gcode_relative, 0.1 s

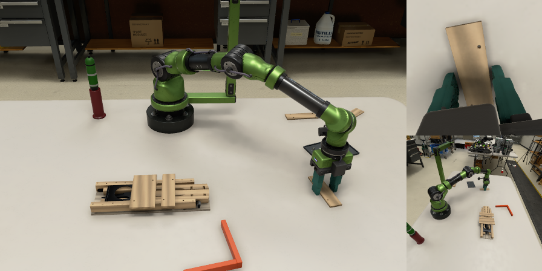R 386 449 13, 0 0 -100, 22 -97 0, 43. Camera 1177 86 723, -83 2 -56, 3 100 0

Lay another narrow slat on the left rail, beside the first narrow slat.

G91 G1 X0.0 Y0.0 Z0.0 A0.0 B0.0 C0.0 S29.0
